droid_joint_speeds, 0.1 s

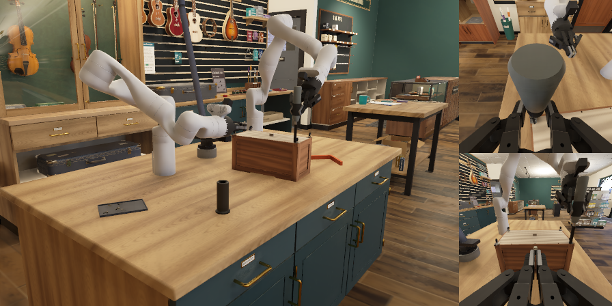R joints -66 70 -60 105 -23 66 123, 416 -255 239, -9 99 -11, 100 9 0, 3. L joints 28 33 18 87 -66 67 -72, 537 -52 293, -1 -77 -64, -100 0 0, 30. Camera 1226 -1304 464, -62 75 -24, 77 64 1

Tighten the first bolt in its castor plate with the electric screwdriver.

[0.00, 0.00, 0.00, 0.00, 0.00, 0.00, 0.00, 0.96, 0.00, 0.00, 0.00, 0.00, 0.00, 0.00, 0.00, 1.00]
